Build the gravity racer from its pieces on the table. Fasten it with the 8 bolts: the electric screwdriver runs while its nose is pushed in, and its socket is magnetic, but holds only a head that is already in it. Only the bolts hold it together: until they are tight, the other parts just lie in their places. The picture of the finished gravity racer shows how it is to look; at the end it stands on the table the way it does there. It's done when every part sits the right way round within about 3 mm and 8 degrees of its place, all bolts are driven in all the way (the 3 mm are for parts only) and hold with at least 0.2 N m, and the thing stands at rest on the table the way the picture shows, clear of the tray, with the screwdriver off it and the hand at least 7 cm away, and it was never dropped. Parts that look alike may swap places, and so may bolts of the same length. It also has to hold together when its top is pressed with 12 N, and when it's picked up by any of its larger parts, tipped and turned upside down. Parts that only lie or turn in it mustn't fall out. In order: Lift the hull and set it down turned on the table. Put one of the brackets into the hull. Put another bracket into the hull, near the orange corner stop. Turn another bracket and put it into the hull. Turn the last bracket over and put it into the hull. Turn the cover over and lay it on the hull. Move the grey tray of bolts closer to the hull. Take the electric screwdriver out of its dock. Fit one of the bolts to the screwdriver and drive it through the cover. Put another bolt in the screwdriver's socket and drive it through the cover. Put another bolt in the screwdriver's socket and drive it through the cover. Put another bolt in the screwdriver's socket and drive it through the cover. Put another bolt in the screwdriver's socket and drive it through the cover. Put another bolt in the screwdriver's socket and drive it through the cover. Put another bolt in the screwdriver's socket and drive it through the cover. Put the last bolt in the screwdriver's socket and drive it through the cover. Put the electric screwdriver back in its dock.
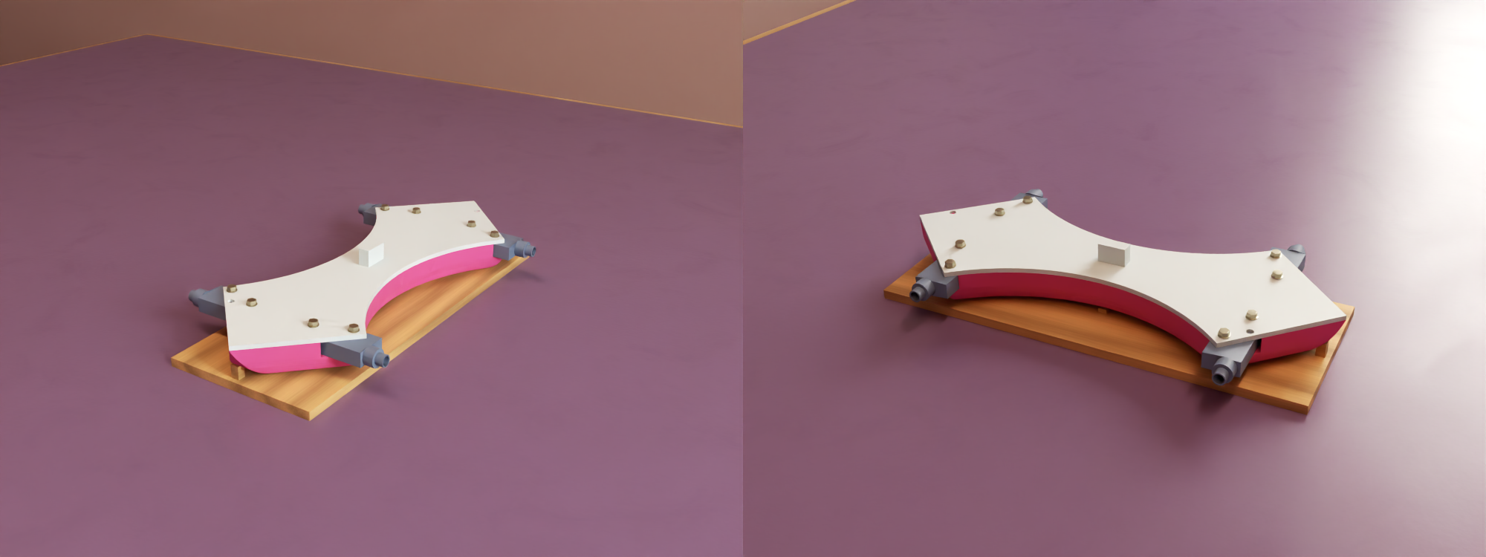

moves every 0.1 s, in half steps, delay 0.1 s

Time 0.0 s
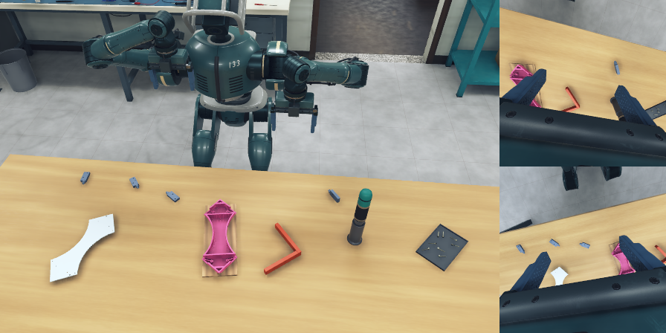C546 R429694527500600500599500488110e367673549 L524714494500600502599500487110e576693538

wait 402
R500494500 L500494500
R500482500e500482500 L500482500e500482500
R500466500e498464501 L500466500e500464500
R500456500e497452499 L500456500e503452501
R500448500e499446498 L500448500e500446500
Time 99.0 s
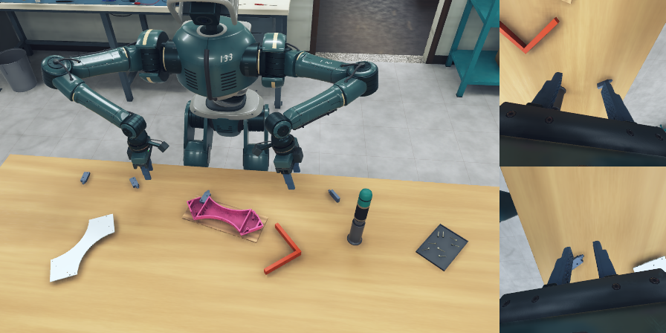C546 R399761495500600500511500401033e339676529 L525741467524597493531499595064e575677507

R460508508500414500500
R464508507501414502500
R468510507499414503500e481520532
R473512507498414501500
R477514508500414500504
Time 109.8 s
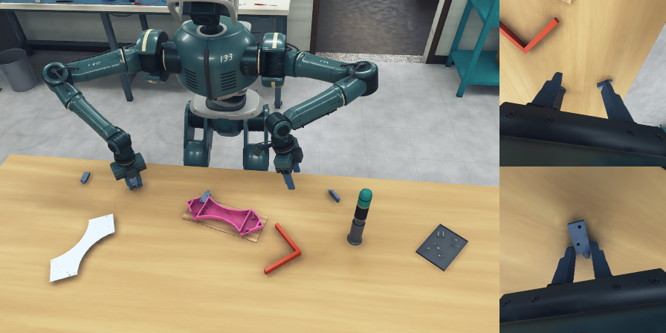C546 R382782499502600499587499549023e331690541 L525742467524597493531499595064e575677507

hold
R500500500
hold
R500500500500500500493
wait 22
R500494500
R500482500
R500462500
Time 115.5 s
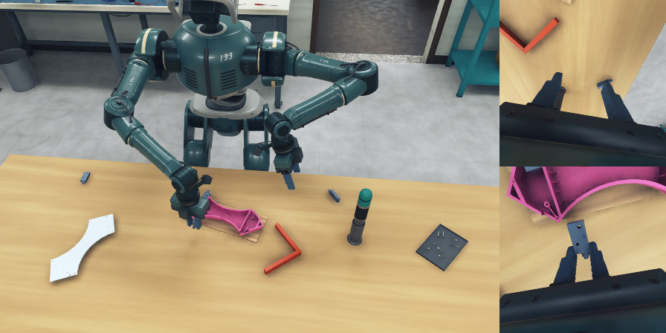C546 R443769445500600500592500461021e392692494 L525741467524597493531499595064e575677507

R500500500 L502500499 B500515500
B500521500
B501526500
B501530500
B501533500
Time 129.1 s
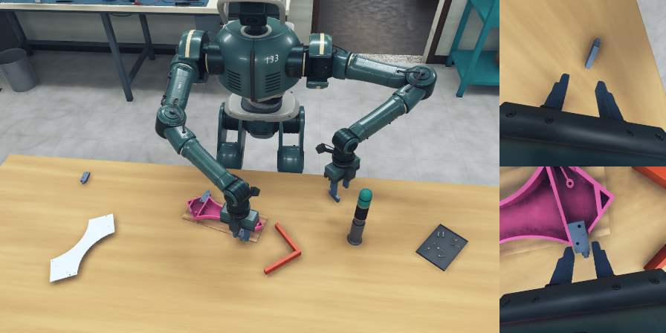C546 R481777438501600500593499463029e431698489 L564764474502600500585498553041e621687513

R489452505 L504516509504514505505
R472440512498502501500 L502506504503504501505
R450446526497506503497 L498500501500500500505
R430460540495508504500 L498498501499500498505
R418470548493508505500 L500498500500500500506
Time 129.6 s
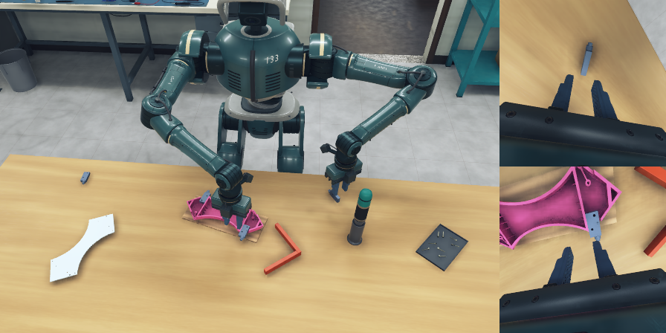C546 R473764442499600497592500460031e421689490 L564768475499600502589500545028e622688516

R413472550493510505500
R413474552493510505500
R415476551493508505500e421468549
R413476550493510505500
R414474549493510505500
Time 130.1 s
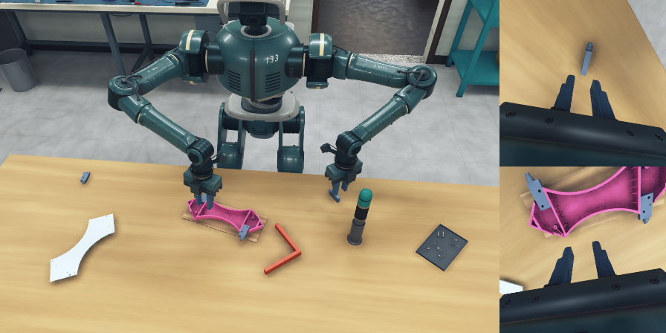C546 R450756456494599490588500453031e397679501 L564767475499600502589500545027e622688516

R416472549495510504500
R414470548493510505500
R414472549493510505500
R417472550493508505500e443492585
R416470549493508505500 Le498494496
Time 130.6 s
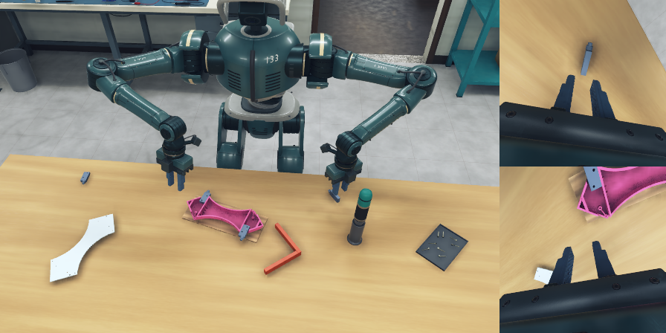C546 R426748470489598484583500445031e377675521 L564767475499600502589500545027e622688516

R418470543493508505500 L500500500
R436478534495508504500
R456488523
R479494511
R493498503
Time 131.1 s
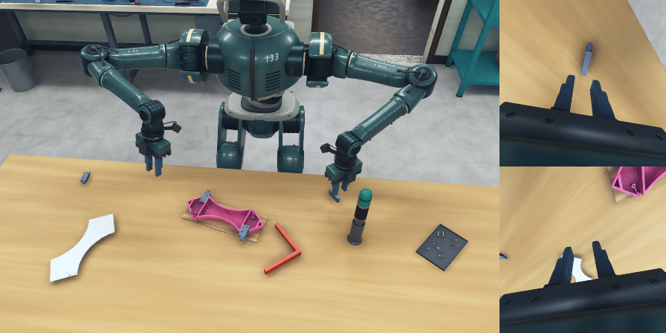C546 R410742480485597480580500440031e366676542 L564767475499600502589500545027e622687515

R500500500500502500500
hold
R500500500
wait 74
L500502500
L501512502
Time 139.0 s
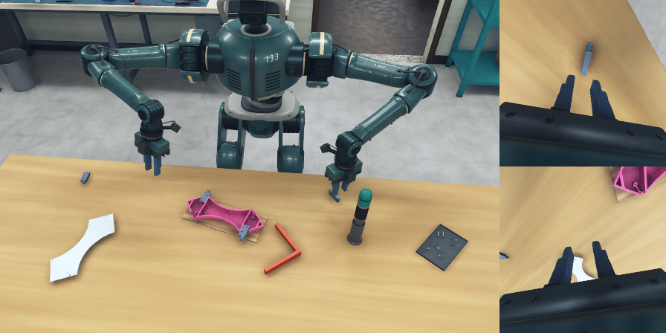C546 R409742480485597480580500439031e366676543 L564767475499600502589500545027e622687515

L502524504499498498500
L504536505
L503542503
L503538501
L500528500500500500496
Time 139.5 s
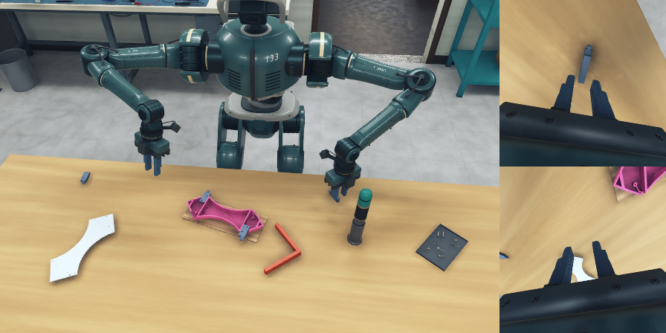C546 R409742480485597480580500439031e366676543 L565776476500600502589499546027e621689514

L500518500
L500510500
L500504500
hold
hold
L500500500498500501494
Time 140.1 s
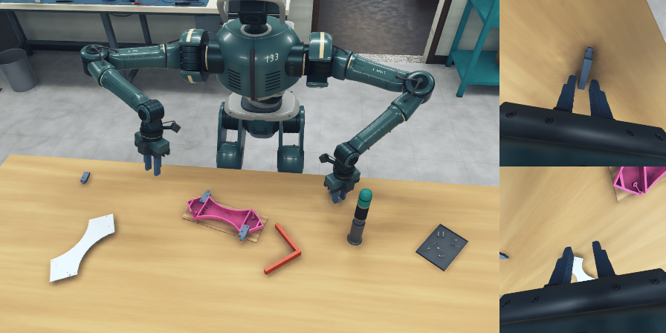C546 R409742480485597480580500439031e366676543 L565779476500600502589499546023e621691512

hold
L501500502500500500494
hold
L500500500500500500495
hold
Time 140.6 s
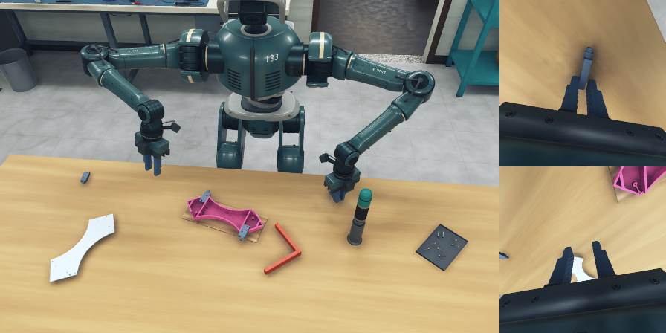C546 R409742480485597480580500439031e366676543 L565779476500600501589500546014e621691513

L500500500500500500497
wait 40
R502500499
R514498496498498496500 L500496500
R530494494496496491504 L500488500
R560490488496492480500 L500472500
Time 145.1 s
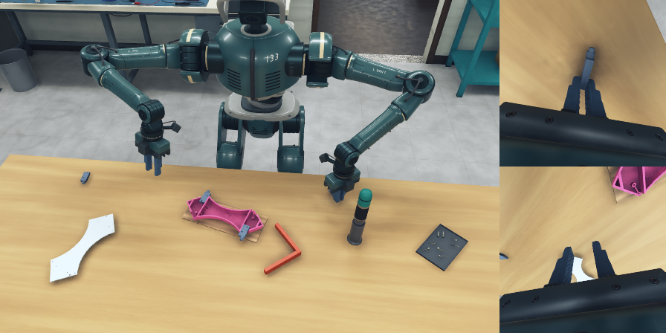C546 R411742479486597480580499440031e366676543 L565779476500600501589500546010e621691513

R586486483494490470503 L497454499500498500500
R602482479491488465500 L484442498503488503500
R605480481491486463500e511494476 L467440499508474508500
R607478481490486461500 L444448496510456513500e487482475
R609476480490488461500 L425456493513440516500
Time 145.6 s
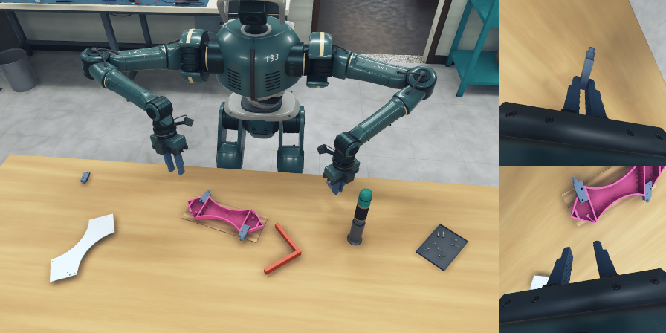C546 R433738475515595473582473449034e369675537 L561767476497600503584501555010e622688514

R609476480491488463505 L412462492520430517500
R609476480491488463503 L408464493525428518500
R606474479488488462500 L407462496527428517500e468490455
R602476480489488463500 L405462497530428515500
R581482485490490472500 L407464496533428512500
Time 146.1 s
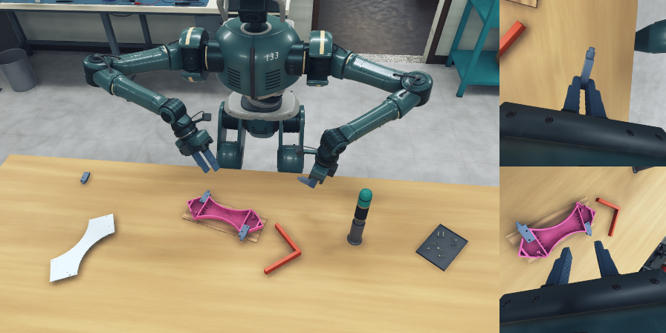C546 R463731469549581468572442462037e373675526 L538755475476596514534495594010e614685502

R554488490493494479500 L408462493535428511500e461492460
R527492493 L409460495539432510500
R508498499498500496500 L408460498543434508500
R502500499 L407462496546436506500
L407462492548436506500e453494466
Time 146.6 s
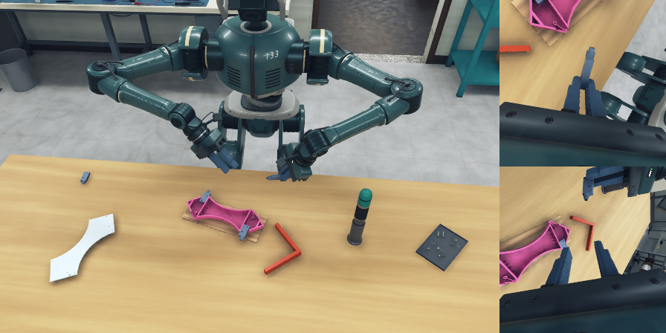C546 R476728466563571467563429468037e377677520 L513745474456586524473461588010e603683491

R500500500 L412464492547440504500
L417464494547446504500
L436470497538458503500
L458484498527474502500
L480492498513486501500
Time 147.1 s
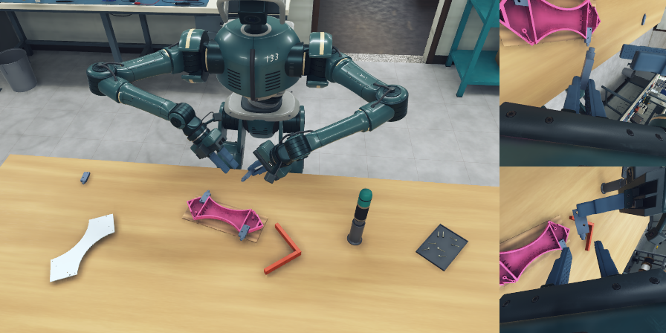C546 R476728466563571467563429468037e377679521 L490735473439573531439432540010e591682483

hold
hold
hold
hold
hold
L500500500
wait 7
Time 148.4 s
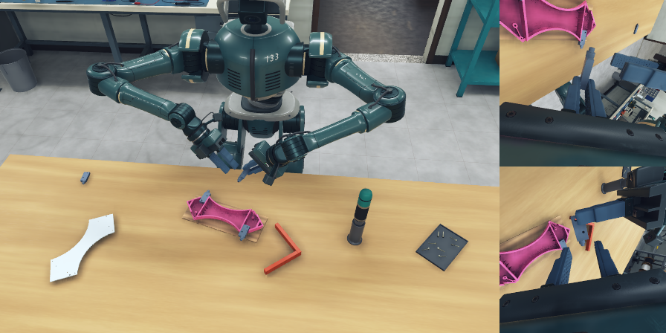C546 R476728466563571467563429468037e377679521 L487734473437571532437429533010e590683482

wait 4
R502502499
R507506497e506496493
R513514495
R521520489501498497500
R525526487
R519524490
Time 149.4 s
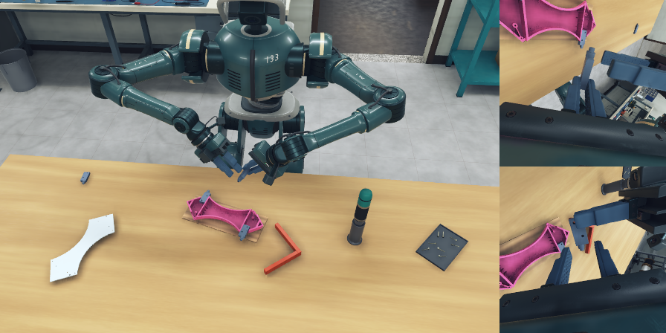C546 R480732465564570468563429468037e379680518 L487734473437571532437429533010e590683482

R515518494500500500494
R509510496
R506504498
hold
hold
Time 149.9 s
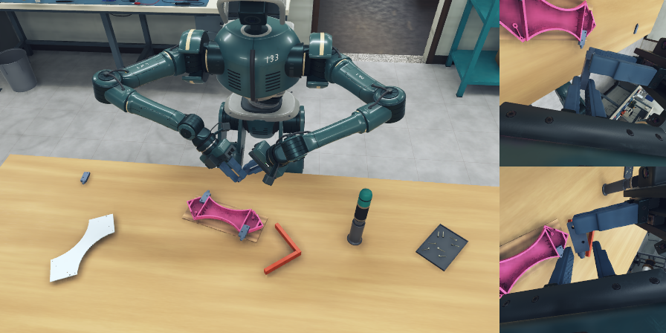C546 R483735463564570468563429468031e382681514 L487734473437571532437429533010e590683482

R500500500500500500493
hold
R500500500500500500493
hold
hold
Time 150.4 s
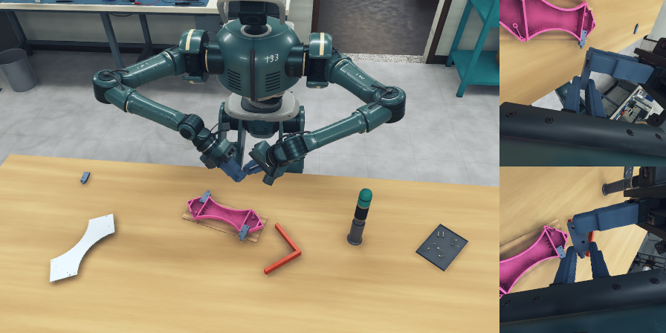C546 R483735463564570468563429468021e382681514 L487734473437571532437429533010e590683482

hold
R500500500500500500493
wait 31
L500500500500500500507
hold
L500500500500500500509
hold
hold
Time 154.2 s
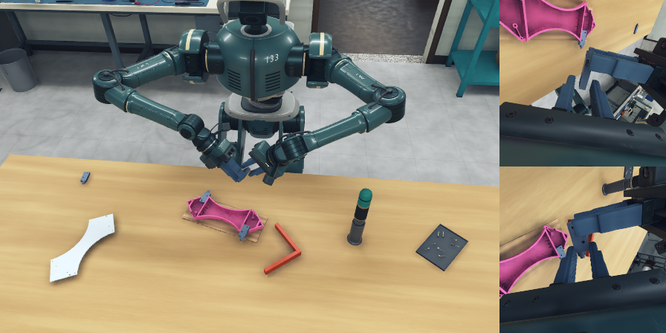C546 R483735463564570468563429468021e382681514 L487734473437571532437429533025e590683482

L502500499
L504498498
L511490495
R498500501 L520478491
R493504499502500504500 L537466484501500497500e521478515
R484512498503500507500 L554460479503498492500
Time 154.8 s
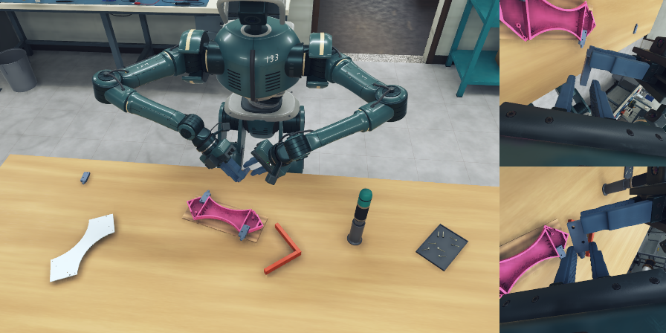C546 R482735463564570468563429468021e382681514 L490732472437571532437429533025e592682484

R462528492508498518500 L575462481506494482500
R440544486513498529500 L590466488507492475500
R424552485516498537500e507486495 L598472491506490469500
R414556487517498540500 L602476494507488465500
R409558486518496542500 L604478495506486463500
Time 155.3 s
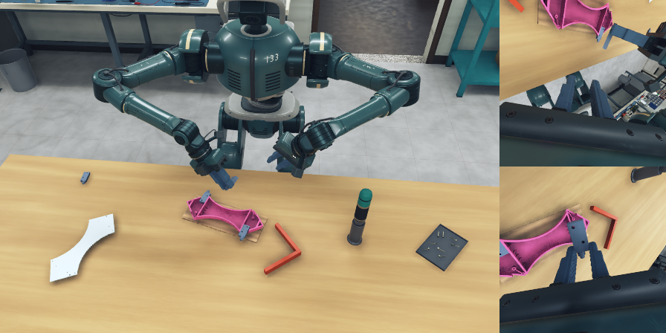C546 R470744461548584476576446464021e382680514 L510722467448579531424440526025e601674491

R411560486521496543500 L604478495506486463500e527470534
R413560485520496542500 L604478495505484465500
R416560486519496540500 L605476492502484464500
R430556488515496535500 L605476490502484464500
R449550491511498526500 L604476489502484464500
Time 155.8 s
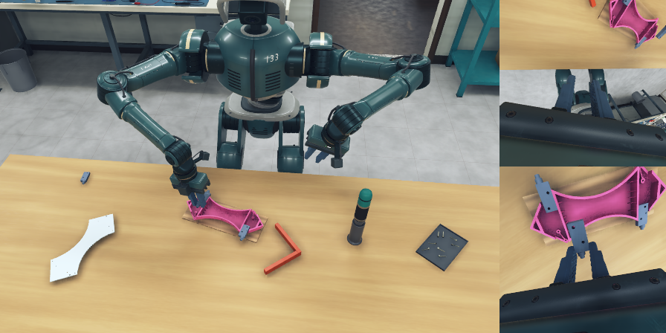C546 R445760457513599495591486461021e387680508 L538715465472591529406467511025e609668500

R470538495506498515500e517506484 L602478489500484465500e512482523
R488524498 L594480491497486467500
R497512499 L575484492497488473500
L550490496499492483500
L525494498501496491500
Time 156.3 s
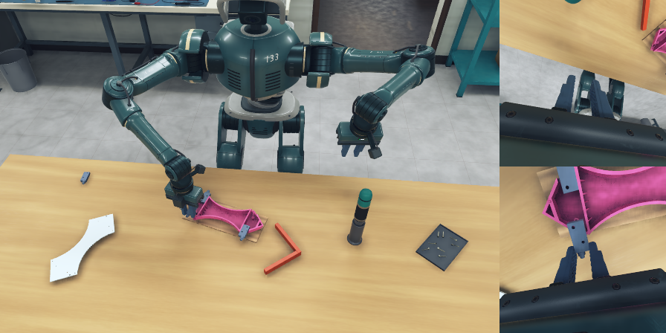C546 R438769456501600500592499462021e391682505 L563710463495596526400496497025e612665506

hold
L502500499499500498500
hold
hold
hold
